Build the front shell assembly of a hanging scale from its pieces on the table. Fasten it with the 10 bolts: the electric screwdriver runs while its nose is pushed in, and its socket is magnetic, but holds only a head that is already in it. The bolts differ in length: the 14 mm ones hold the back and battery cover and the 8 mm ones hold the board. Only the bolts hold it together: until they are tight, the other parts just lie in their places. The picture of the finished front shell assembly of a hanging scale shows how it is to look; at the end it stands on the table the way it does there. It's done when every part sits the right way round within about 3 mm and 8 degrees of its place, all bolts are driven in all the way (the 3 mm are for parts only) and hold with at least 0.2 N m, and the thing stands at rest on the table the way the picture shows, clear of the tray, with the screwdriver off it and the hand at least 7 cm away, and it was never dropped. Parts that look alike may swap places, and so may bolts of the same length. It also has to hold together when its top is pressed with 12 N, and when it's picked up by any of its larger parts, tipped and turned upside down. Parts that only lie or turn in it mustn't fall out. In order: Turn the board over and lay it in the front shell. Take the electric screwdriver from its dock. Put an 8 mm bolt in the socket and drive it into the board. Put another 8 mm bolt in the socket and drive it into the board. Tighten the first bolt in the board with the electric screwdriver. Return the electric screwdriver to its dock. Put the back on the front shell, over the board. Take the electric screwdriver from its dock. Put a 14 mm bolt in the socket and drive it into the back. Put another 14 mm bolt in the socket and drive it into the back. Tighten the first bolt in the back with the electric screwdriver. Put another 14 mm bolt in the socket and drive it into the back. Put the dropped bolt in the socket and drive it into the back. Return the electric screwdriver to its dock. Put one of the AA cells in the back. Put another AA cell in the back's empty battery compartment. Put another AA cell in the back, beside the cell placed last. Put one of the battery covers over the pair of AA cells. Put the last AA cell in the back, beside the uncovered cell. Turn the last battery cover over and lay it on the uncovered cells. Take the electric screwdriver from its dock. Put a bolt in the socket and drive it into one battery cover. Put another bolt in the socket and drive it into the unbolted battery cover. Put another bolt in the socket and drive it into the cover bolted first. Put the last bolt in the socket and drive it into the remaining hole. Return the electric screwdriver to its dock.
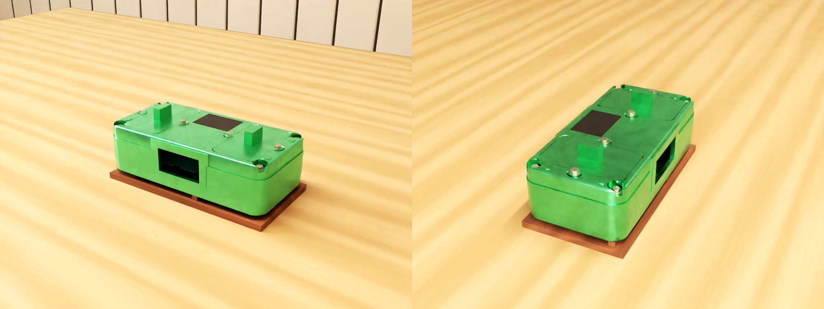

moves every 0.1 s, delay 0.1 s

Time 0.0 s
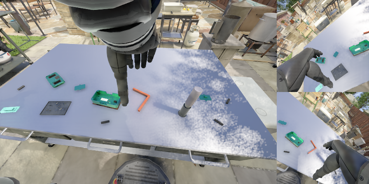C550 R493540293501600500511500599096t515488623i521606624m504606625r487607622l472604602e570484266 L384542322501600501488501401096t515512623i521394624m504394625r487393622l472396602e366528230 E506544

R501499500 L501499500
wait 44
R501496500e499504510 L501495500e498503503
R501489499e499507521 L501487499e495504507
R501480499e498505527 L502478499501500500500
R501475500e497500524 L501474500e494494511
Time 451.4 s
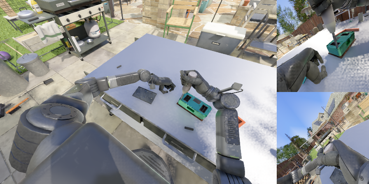C552 R543586335401499510510479597000t536564603i520535573m506533573r491528570l479527569e572619236 L547638353538590481409534476001t518465606i518441608m506457574r490460566l479461559e434595331 E536550

hold
Re494502502
Rr499512479
hold
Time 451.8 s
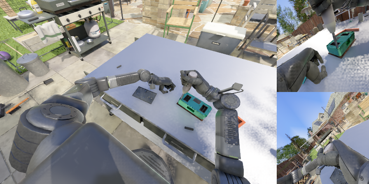C552 R543585335401499510510479597000t536564603i520535573m506533573r491528570l479527569e571619236 L547638353538590481409534476001t518465606i518441608m506457574r490460566l479461559e434595331 E536550

hold
hold
hold
hold
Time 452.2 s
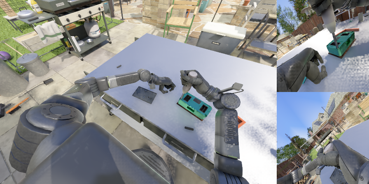C552 R543585335401499510510479597000t536564603i520535573m506533573r491528570l479527569e570620236 L547637353538590481409534476001t518465606i518441608m506457574r490460566l479461559e434595331 E536550

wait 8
Rm499508481
hold
hold
R499499498
hold
R499500498
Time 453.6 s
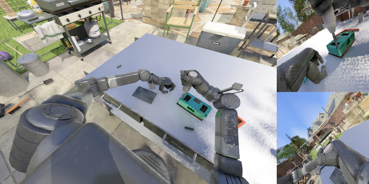C552 R543585335401499510510479597000t536564603i520535573m505533573r491528570l479527569e570620236 L547637353538590481409534476001t518465606i518441608m506457574r490460566l479461559e434595331 E536550

R501499498
hold
R502499498
R502499499
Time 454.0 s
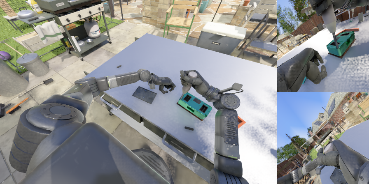C552 R543586335401499510510479597000t536564603i520535573m505533573r491528570l479527569e571620236 L547638353538590481409534476001t518465606i518441608m506457574r490460566l479461559e434595331 E536550

R502499500
R501499500
R500499500r498512480
R499499499
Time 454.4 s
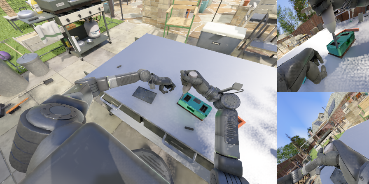C552 R543585335401499510510479597000t536564603i520535573m505533573r491528570l479527569e571620236 L547637353538590481409534476001t518465606i518441608m506457574r490460566l479461559e434595331 E536550

hold
hold
R500498498
hold
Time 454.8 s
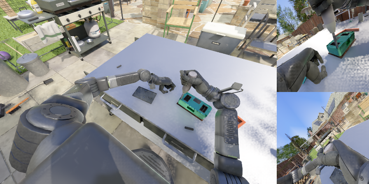C552 R542586335401499510510479597000t536564603i520535573m505533573r491528570l479527569e571620236 L547637353538590481409534476001t518465606i518441608m506457574r490460566l479461559e434595331 E536550

R501498498
hold
hold
hold
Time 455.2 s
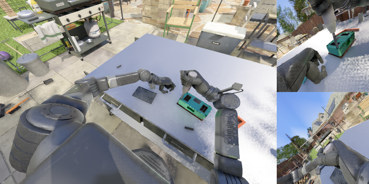C552 R543585335401499510510479597000t536564603i520535573m505533573r491528570l479527569e570620236 L547637353538590481409534476001t518465606i518441608m506457574r490460566l479461559e434595331 E536550

hold
Re496500502
hold
hold
hold
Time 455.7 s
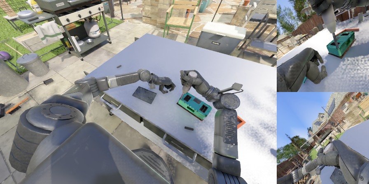C552 R543585335401499510510479597000t536564603i520535573m505533573r491528570l479527569e569620236 L547638353538590481409534476001t518465606i518441608m506457574r490460566l479461559e434595330 E536550

hold
hold
hold
hold
hold
hold
Rl499514477
Rm500508480
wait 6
Rl498513478
R501499498r499512480
hold
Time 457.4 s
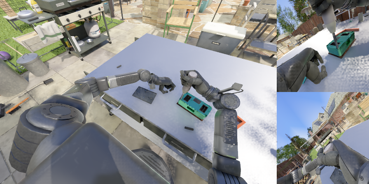C552 R543586335401499510510479597000t536564603i520535573m506533573r491528570l479527569e569620236 L547638353538590481409534476001t518465606i518441608m506457574r490460566l479461559e434595331 E536550

R502500498
R502500499
R502500500
hold
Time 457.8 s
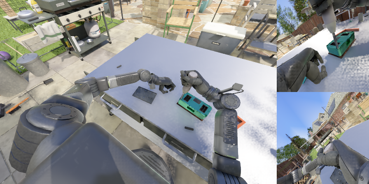C552 R543586335401499510510479597000t536564603i520535573m506533573r492528570l479527569e569620236 L547638353538590481409534476001t518465606i518441608m506457574r490460566l479461559e434595331 E536550

R501499501
R500499500
R499499499
R499498498
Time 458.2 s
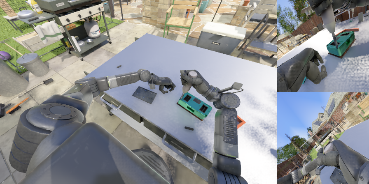C552 R543586335401499510510479597000t536564603i520535573m506533573r492528570l479527569e570620237 L547638353538590481409534476001t518465606i518441608m506457574r490460566l479461559e434595331 E536550

hold
R500498497
R501498497l499513477
Ri502509478
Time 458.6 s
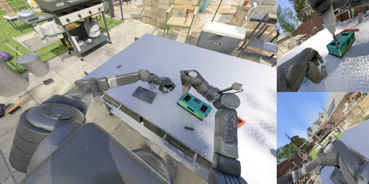C552 R543586335401499510510479597000t536564603i520535573m506533573r492528570l479527569e569620236 L547638353538590481409534476001t518465606i518441608m506457574r490460566l479461559e434595331 E536550

R501498499
hold
Ri501509478m499509481
hold
Rr498511480
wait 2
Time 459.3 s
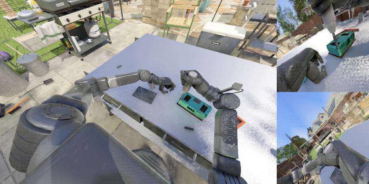C552 R543585335401499510510479597000t536563603i520535573m506533573r491528570l479527569e569620236 L547638353538590481409534476001t518465606i518441608m506457574r490460566l479461559e434595331 E536550

hold
hold
hold
hold
hold
hold
hold
hold
hold
hold
hold
hold
hold
hold
hold
Rt498510494
Ri500509478
hold
hold
Ri501509478
hold
Rl498513478
hold
hold
Rr499512480
Rt497510494
Rm500508480
hold
Rl499513477
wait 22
Rm499508481r498511480
hold
hold
hold
hold
hold
hold
hold
hold
hold
hold
hold
hold
hold
hold
hold
hold
hold
hold
hold
Rr499512480
hold
hold
Rm500508480
Ri502509478
hold
hold
Ri501509478
hold
hold
hold
hold
hold
hold
hold
hold
hold
hold
hold
hold
hold
hold
hold
hold
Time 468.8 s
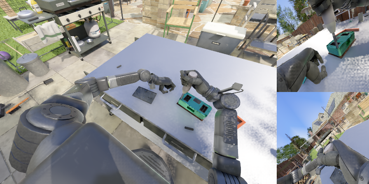C552 R543585335401499510510479597000t537563603i520535573m506533573r491528570l479527569e569620236 L547638353538590481409534476001t518465606i518441608m506457574r490460566l479461559e434595331 E536550

hold
Rr498511480
Rm499508481
hold
hold
hold
hold
hold
Ri500509478
hold
hold
Ri501509478
hold
hold
hold
hold
hold
hold
hold
hold
hold
hold
Rr499512480
hold
hold
hold
hold
Rm500508480
hold
hold
hold
hold
Rl498513477
hold
hold
hold
hold
Ri502509478
hold
hold
Ri501509478l499513477
hold
hold
hold
hold
hold
hold
hold
hold
hold
hold
hold
Rr498511480
hold
hold
hold
Rm499509481
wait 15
Ri500509478
hold
Rr499512480
Ri501509478
hold
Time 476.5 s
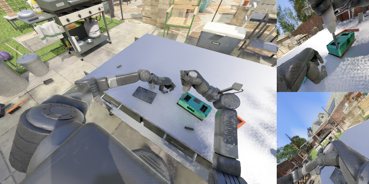C552 R543586335401499510510479597000t536563603i520535573m506533573r491528570l479527569e569620236 L547638353538590481409534476001t518465606i518441608m506457574r490460566l479461559e434595330 E536550

hold
hold
hold
hold
Rm500508480
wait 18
Ri502509478
hold
hold
hold
Ri501509478r498511480
hold
hold
hold
hold
hold
hold
hold
Rm499509481
hold
hold
hold
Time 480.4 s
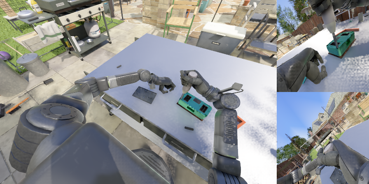C552 R543585335401499510510479597000t537563603i520535573m505533573r491528570l479527569e569620236 L547638353538590481409534476001t518465606i518441608m506457574r490460566l479461559e434595331 E536550

hold
hold
hold
hold
hold
hold
hold
hold
hold
hold
Rr499512480
hold
hold
hold
hold
hold
hold
hold
hold
Ri500509478
hold
Rm500508480
Ri501509478
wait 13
Rr498511480
hold
hold
hold
hold
hold
hold
hold
hold
hold
hold
hold
Ri502509478
hold
hold
Rm499509481
Ri501509478
hold
hold
Rr499512480
hold
hold
hold
hold
hold
hold
hold
hold
hold
hold
Rl498513478
hold
hold
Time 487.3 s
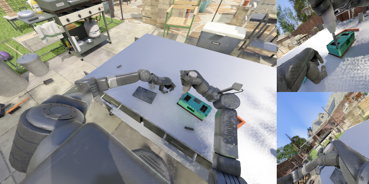C552 R543585335401499510510479597000t536563603i520535573m505533573r491528570l479527569e569620236 L547638353538590481409534476001t518465606i518441608m506457574r490460566l479461559e434595331 E536550

hold
hold
hold
Rl499513477
hold
hold
Rm500508480
hold
hold
hold
hold
hold
hold
Rr498511480
hold
hold
hold
hold
hold
hold
hold
hold
hold
Ri500509478
hold
hold
Ri501509478
hold
hold
hold
hold
hold
Rr499512480
Rm499508481
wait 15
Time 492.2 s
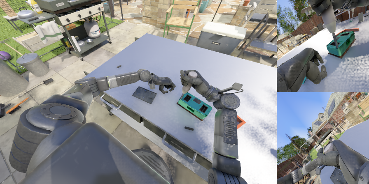C552 R543585335401499510510479597000t536563603i519535573m505533573r491528570l479527569e569620236 L547638353538590481409534476001t518465606i518441608m506457574r490460566l479461559e434595331 E536550

Ri502509478
hold
hold
hold
Ri501509478
hold
hold
hold
hold
hold
Rm500508480
Rr498512480
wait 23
Rm499509481
hold
hold
hold
hold
hold
R501497499r499512480
R501496499
R501496499e507497500
R502496500500500499500e510497499
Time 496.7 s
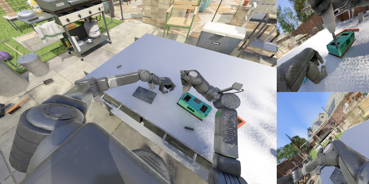C552 R543585335401499510510479597000t536563603i520535573m505533573r491528570l479527569e569620236 L547638353538590481409534476001t518465606i518441608m506457574r490460566l479461559e434595330 E536550

R503497500500500500500e511496499
R503497500499500500500
R503498500499500500500e509496499
R503498500499500500500e510496499
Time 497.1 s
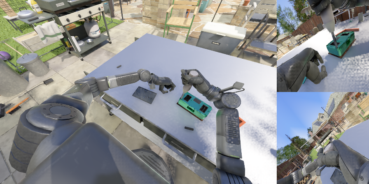C552 R544585336401498510511480597000t536563603i520535573m505533573r491528570l479527569e573619236 L547638353538590481409534476001t518465606i518441608m506457574r490460566l479461559e434595330 E536550

R504498500499500501500i500509478e511496499
R504497500e510496499
R503497500499500500500e510496499
R503497500499500500500i501509478e509496499
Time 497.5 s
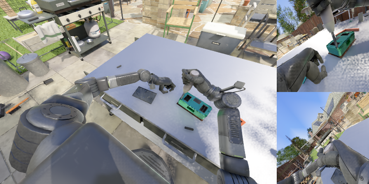C552 R545585336401496510511481598000t536563603i519535573m505533573r491528570l479527569e576618235 L547638353538590481409534476001t518465606i518441608m506457574r490460566l479461559e434595330 E536550

Rm500508481
hold
hold
hold
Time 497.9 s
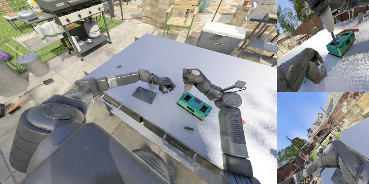C552 R546584337401494510511482598000t536563603i519535573m505533573r491528570l479527569e578617235 L547638353538590481409534476001t518465606i518441608m506457574r490460566l479461559e434595330 E536550

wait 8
Rr498511480
hold
hold
hold
hold
hold
hold
Ri502509478
hold
hold
R501498499e506497499
Re508496499
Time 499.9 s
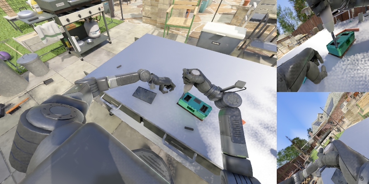C552 R546584337401494510511482598000t536563603i520535573m506533573r491528570l479527569e578617235 L547638353538590481409534476001t518465606i518441608m506457574r490460566l479461559e434595330 E536550

R501499500i501509478e509496499
Re508496499
R501500499
hold
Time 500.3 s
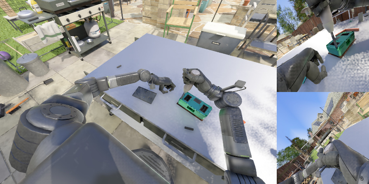C552 R546584337401494510511482598000t536563603i520535573m506533573r491528570l479527569e580616235 L547638353538590481409534476001t518465606i518441608m506457574r490460566l479461559e434595330 E536550

R501501499m499508480r499512480
R500498499
hold
hold
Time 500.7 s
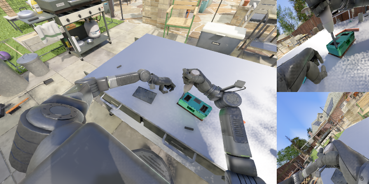C552 R546584337401495510511483598000t536563603i520535573m505533573r491528570l479527569e581616235 L547638353538590481409534476001t518465606i518441608m506457574r490460566l479461559e434595331 E536550

hold
hold
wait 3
R501499499
hold
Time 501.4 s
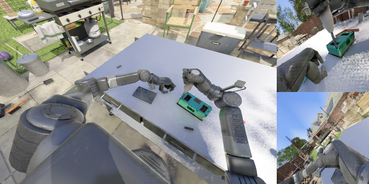C552 R546584337401495510511482598000t536563603i520535573m505533573r491528570l479527569e581616235 L547638353538590481409534476001t518465606i518441608m506457574r490460566l479461559e434595330 E536550

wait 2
R500499499
R500499498
hold
Rm500508481
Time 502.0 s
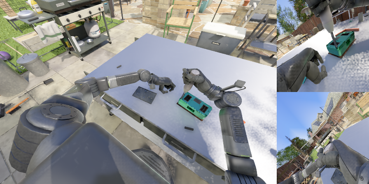C552 R546584337401495510511483598000t536563603i520535573m505533573r491528570l479527569e581616235 L547638353538590481409534476001t518465606i518441608m506457574r490460566l479461559e434595331 E536550

R501499498
R502499498
hold
hold
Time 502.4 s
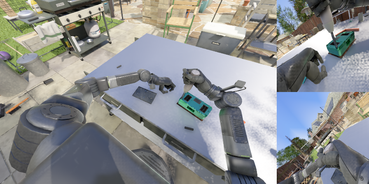C552 R546584337401495510511482598000t536563603i520535573m506533573r491528570l479527569e581616235 L547638353538590481409534476001t518465606i518441608m506457574r490460566l479461559e434595331 E536550

R501499499
hold
R500498499
hold
Rr498512480
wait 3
Re481506505
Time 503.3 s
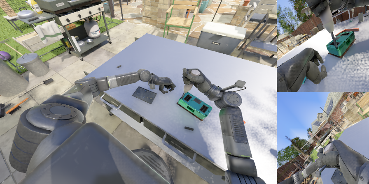C552 R546584337401495510511482598000t536563603i520535573m506533573r491528570l479527569e581616235 L547638353538590481409534476001t518465606i518441608m506457574r490460566l479461559e434595330 E536550

hold
hold
hold
hold
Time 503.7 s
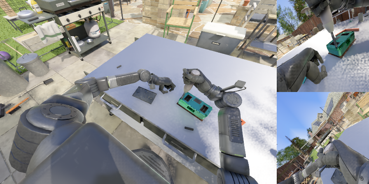C552 R546585337401495511511482598000t536563603i520535573m506533573r491528570l479527569e576617236 L547638353538590481409534476001t518465606i518441608m506457574r490460566l479461559e434595330 E536550

hold
hold
hold
hold
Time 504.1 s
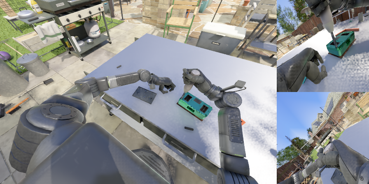C552 R546584337401495510511482598000t536563603i520535573m506533573r491528570l479527569e576617236 L547638353538590481409534476001t518465606i518441608m506457574r490460566l479461559e434595330 E536550

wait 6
Rm499508480
hold
hold
R501499499
R502500500
hold
R500500499
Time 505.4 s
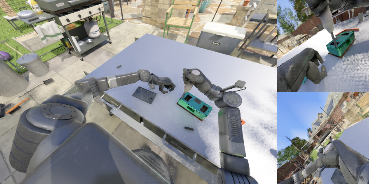C552 R546585337401495510511482598000t536563603i520535573m505533573r491528570l479527569e576617237 L547638353538590481409534476001t518465606i518441608m506457574r490460566l479461559e434595331 E536550

R500500498
hold
R502499498
R502499498500500500500
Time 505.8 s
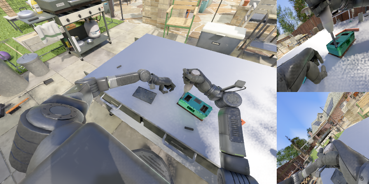C552 R546585337401495510511482598000t536563603i520535573m505533573r491528570l479527569e576617237 L547638353538590481409534476001t518465606i518441608m506457574r490460566l479461559e434595331 E536550

hold
R502498499r499512480
hold
R501498500
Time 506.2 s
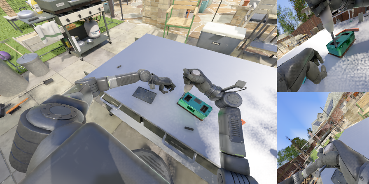C552 R547585337401494510511482598000t536563603i520535573m505533573r491528570l479527569e576617236 L547638353538590481409534476001t518465606i518441608m506457574r490460566l479461559e434595331 E536550

Ri500509478
R499498499
hold
R500498498i501509478
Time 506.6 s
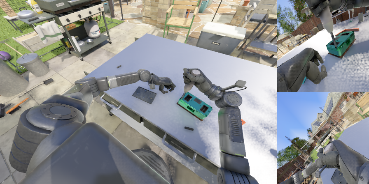C552 R547584338401494511511483598000t536563603i519535573m505533573r491528570l479527569e576617237 L547638353538590481409534476001t518465606i518441608m506457574r490460566l479461559e434595331 E536550

hold
Rm500509481
hold
hold
Re489503504
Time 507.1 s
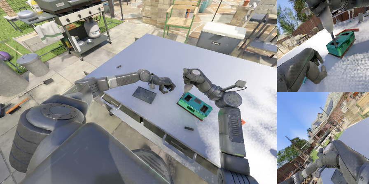C552 R546584337401494510511483598000t536563603i519535573m506533573r491528570l479527569e576617236 L547638353538590481409534476001t518465606i518441608m506457574r490460566l479461559e434595330 E536550

hold
hold
hold
hold
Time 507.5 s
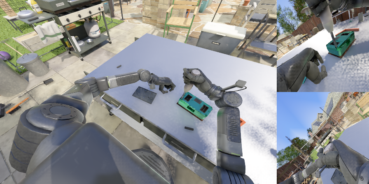C552 R546584337401494511511483598000t536563603i519535573m506533573r491528570l479527569e573618237 L547638353538590481409534476001t518465606i518441608m506457574r490460566l479461559e434595330 E536550

hold
hold
hold
hold
